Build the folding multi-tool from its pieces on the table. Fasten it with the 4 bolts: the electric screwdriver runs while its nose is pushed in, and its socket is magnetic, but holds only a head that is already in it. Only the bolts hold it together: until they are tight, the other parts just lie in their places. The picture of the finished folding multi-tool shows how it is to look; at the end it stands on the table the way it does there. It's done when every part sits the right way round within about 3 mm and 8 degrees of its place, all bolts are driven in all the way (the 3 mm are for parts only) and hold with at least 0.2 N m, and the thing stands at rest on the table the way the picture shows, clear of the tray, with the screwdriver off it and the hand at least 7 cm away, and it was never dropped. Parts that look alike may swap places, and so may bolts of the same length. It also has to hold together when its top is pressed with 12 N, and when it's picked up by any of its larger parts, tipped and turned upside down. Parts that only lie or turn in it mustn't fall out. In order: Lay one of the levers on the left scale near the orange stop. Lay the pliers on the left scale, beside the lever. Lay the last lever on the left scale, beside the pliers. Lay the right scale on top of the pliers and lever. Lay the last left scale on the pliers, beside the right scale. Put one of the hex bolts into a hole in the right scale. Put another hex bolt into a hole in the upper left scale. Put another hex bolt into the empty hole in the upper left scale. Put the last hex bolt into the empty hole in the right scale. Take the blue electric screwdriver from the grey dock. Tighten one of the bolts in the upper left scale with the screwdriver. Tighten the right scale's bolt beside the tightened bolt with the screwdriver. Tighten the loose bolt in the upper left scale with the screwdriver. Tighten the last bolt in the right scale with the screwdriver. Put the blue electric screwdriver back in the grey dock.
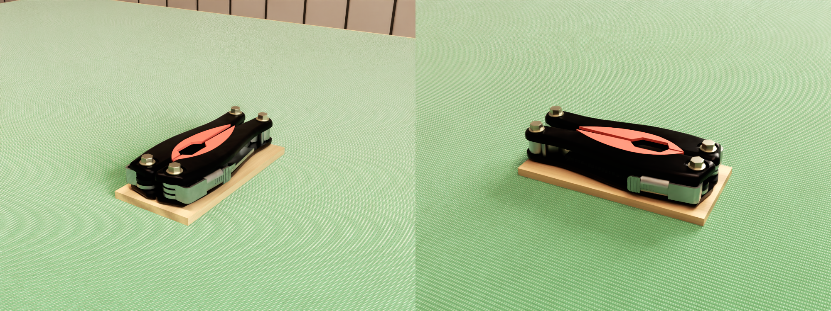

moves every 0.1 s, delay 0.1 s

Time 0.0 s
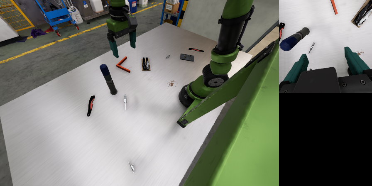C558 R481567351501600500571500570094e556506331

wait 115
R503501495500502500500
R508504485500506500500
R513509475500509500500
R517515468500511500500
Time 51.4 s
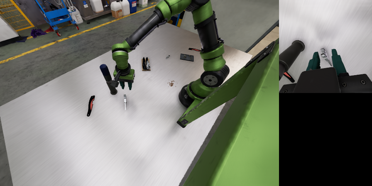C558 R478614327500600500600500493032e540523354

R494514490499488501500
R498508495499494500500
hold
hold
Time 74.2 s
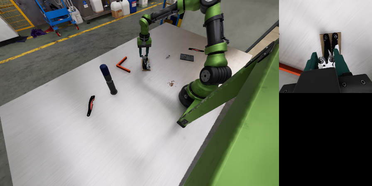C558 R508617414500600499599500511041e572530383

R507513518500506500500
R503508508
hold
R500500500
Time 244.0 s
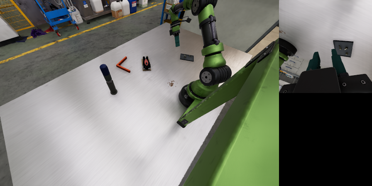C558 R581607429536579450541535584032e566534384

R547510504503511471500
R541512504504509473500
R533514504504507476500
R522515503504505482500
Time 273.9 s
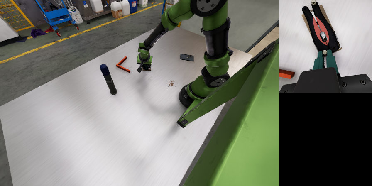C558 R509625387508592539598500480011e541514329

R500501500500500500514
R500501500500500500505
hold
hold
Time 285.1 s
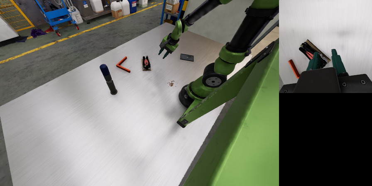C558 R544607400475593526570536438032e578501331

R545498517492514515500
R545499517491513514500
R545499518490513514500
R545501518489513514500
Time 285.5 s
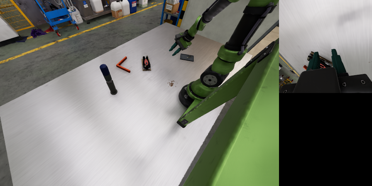C558 R564606408460589520546539420032e577503339

R545502518489513514500
R544504518488513513500
R544505518487513513500
R543507518486513514500
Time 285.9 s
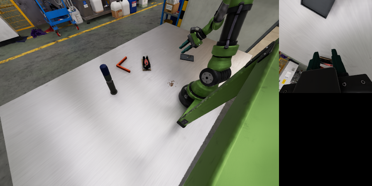C558 R581607415447584515525532409032e576508354

R543510518485513514500
R539513517485512514500
R534514515485512513500
R525515511487510510500
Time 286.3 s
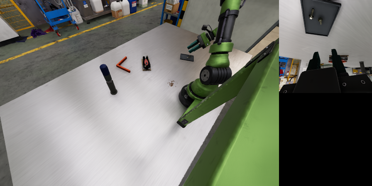C558 R600613423431572508500510401032e590526379

R515515507490507507500
R507511504494504505500
hold
R500501500
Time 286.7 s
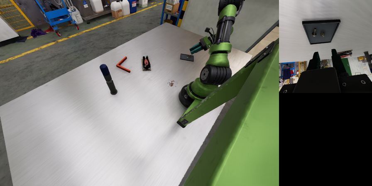C558 R605617425426567505493500400032e596533384

hold
hold
hold
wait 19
R499502500500500500483
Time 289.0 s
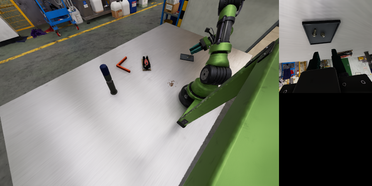C558 R605617425426567505493500400032e596533384

R495508500500499500500
R492514499500498500500
R494516499
R498516499e497510507
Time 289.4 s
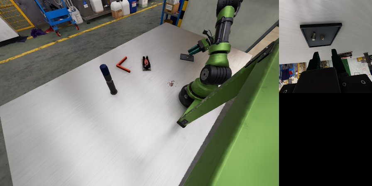C558 R602622425426567504495500400029e595535386

R500515499
R500513500
R501511501
R501508501
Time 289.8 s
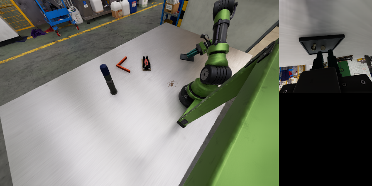C558 R602628424426567504494500400015e595539389

R500506500
R500504500
hold
hold
hold
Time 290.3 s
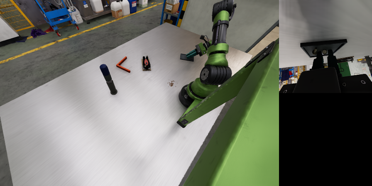C558 R602629425426567504494500400015e596540389

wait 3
R503502499
R505502498
R506502498
R506502499
R504501499
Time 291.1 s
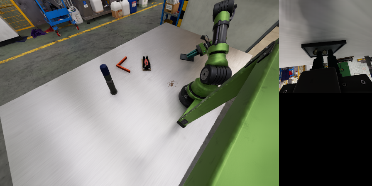C558 R604629424426567504494500400015e597540389

hold
R501501500
R500501500500500500485
hold
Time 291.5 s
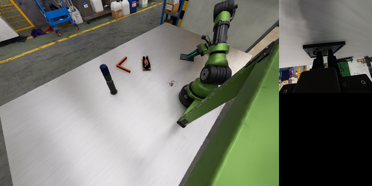C558 R605629425426567504494500400015e597540389

hold
hold
hold
hold
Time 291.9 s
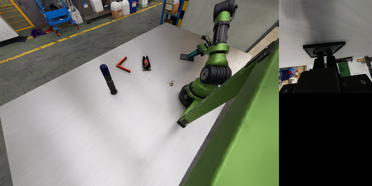C558 R605629424426567504494500400010e597540389

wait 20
R500499500
R500496500
R498490500501499499500
R494483500502498497500
R486479499505497494500
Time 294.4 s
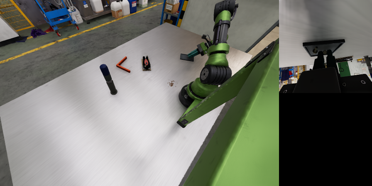C558 R605627424426568504495501400010e597539388

R476479498509494491500
R467481498512492488500
R461484498512491487500
R457488497512490486500
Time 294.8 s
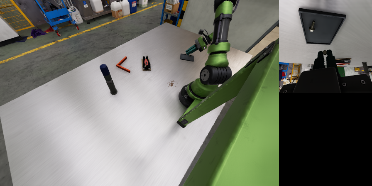C558 R593618424437577509506516401010e580523377

R455490497511489486500
R454492497511490486500
R453493499510490486500
R453495499510489486500e472487466
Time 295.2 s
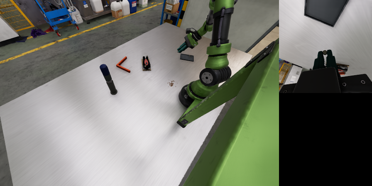C558 R576614423451586513523527407010e569515366

R453496498509489486500
R453498496508489485500
R453499497508489485500
R453500497508488485500
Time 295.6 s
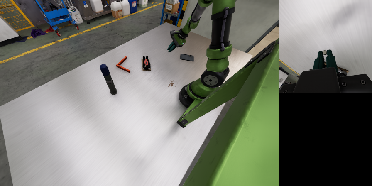C558 R553613421471594519547532417010e556511349

R453500497507488485500
R453501496506488485500
R453503496506488484500
R454505496506488483500
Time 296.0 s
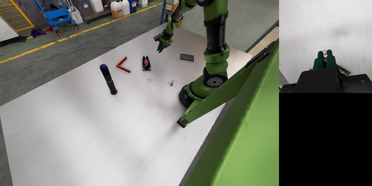C558 R533613420488596525567526431010e542515340

R455507496505488483500
R458508496504488483500
R462509496503488483500
R470510498502489485500
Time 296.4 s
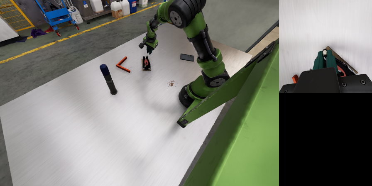C558 R514616419508594532583511446010e525528332

R481512499501492489500
R490511499501495493500
R496506499
R499502500500499499500
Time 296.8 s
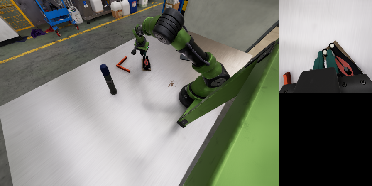C558 R507620418519592535589499455010e520535331

hold
hold
hold
hold
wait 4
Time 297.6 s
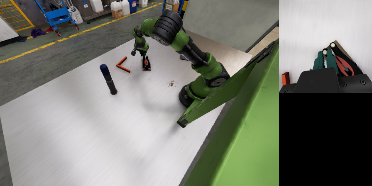C558 R507620418519592535589498455010e520535331

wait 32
R500502500
R500504500
R500505500
R500505500
R501504501
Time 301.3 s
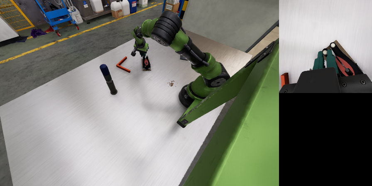C558 R507622418519592535589498455010e519536332

hold
R501501502
hold
R501500502501500499500
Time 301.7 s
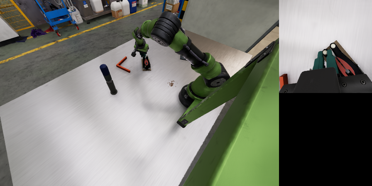C558 R507623419519592535589498455010e519536332

R501500502503500498500
R501501501507500497500
R500502499510500496500
R499502499508500496500
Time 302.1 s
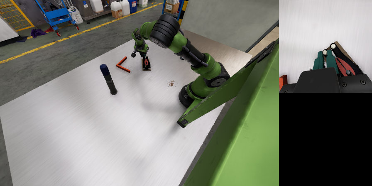C558 R507623419522589541589499455010e517539327

R500502499504500497500
hold
R500503500
R500503500500500500500
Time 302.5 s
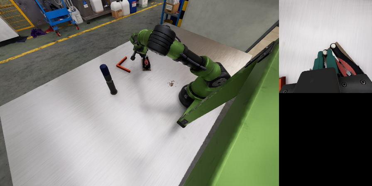C558 R507623418525585546589498455010e515541325

hold
hold
hold
R500501500498500502500
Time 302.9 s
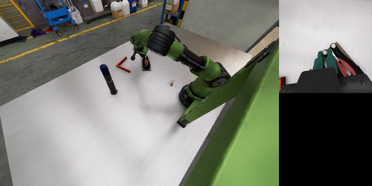C558 R507623419525585546589498455010e515542325

R500497500494500503500
R500494500492500504500e508488513
R500493500492500504500
R499496500494500503500
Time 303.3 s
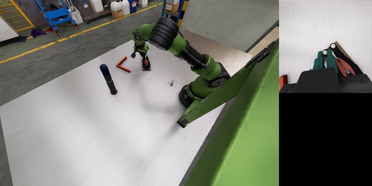C558 R507621418521590538589498455010e518537330

R499498500
R500499500499500501500
hold
hold
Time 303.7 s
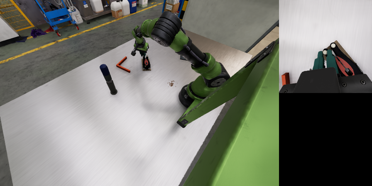C558 R507621419519592535590499455010e519536331

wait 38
R500502500
R501504500
R502505500
R501504500
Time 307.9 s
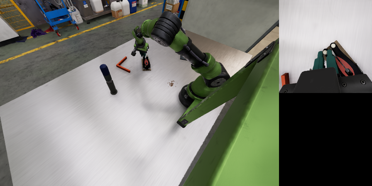C558 R508622419519592535590499455010e519536332

R500502501
R500501501
R500501501
R501501501
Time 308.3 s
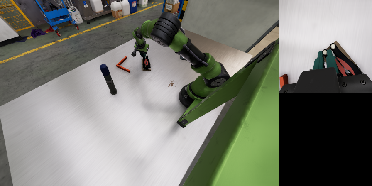C558 R508623419519592535590499455010e519536332

R502502501502500499500
R502502501504501498500
R501502500506501496500
R501503499508500495500
R500504499507500496500
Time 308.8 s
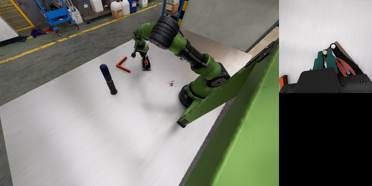C558 R507623419522588541589499455010e516540327

R501504500504500498500
R501503500502500499500
hold
hold
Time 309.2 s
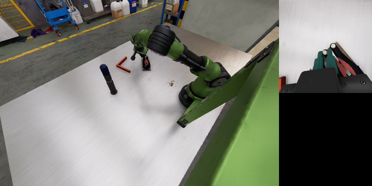C558 R507623418525585547590498455010e515542324

hold
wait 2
R501500500497501501500
R501497501494501503500
R501494501492500504500
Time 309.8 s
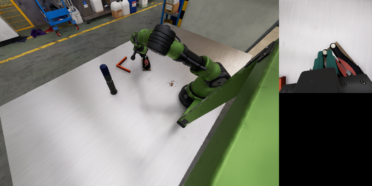C558 R508623419523587543589498455010e516540327

R500493500492500504500
R499495499494500503500
hold
hold
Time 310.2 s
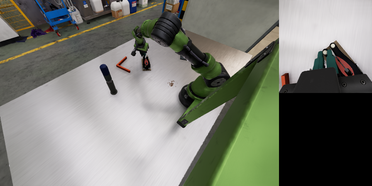C558 R507621418519592535589498455010e519536331

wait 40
R499502501
R499504501
R499505501
R500505500
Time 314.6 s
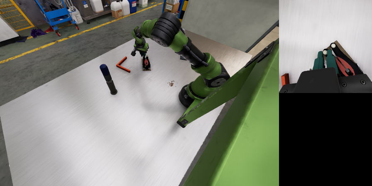C558 R507622419520592535589498455010e519537332

R500503501
R500502501
R501502501
hold
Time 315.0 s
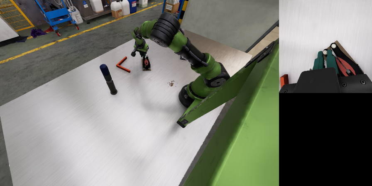C558 R507623419520592535589498455010e518537332

R501502502502500499500
R501502502504500498500
R501502501507500496500
R500503500509500496500
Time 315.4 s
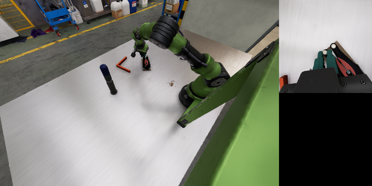C558 R507623419522589540589498455010e517539329

R500504500507500497500
R500504500504500498500
hold
hold
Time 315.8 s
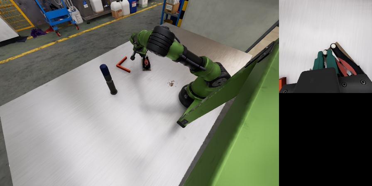C558 R507623419526585546589498454010e515542324

hold
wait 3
R500500501497500502500
R500497501493500504500
R500494501492500504500
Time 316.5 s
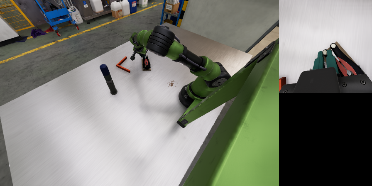C558 R507623419524587543589498454010e516540328

R501493500492499504500
R501496499
R500498499498500501500
hold
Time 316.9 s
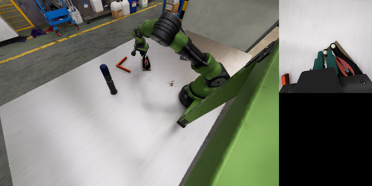C558 R507621419520591535589498455010e519536331

hold
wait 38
R500501500
R500503500
R500504500
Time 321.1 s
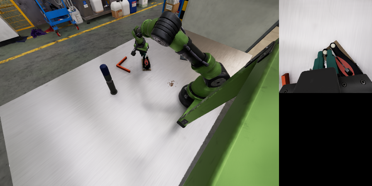C558 R507621419520592535589498455010e519536331

R500504500
R500504500
R500503501
hold
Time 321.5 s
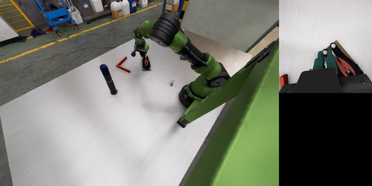C558 R507623419520592535589498455010e519537332

R501500501
R501500501501500500500
R501500502502500499500
R501501501505500497500
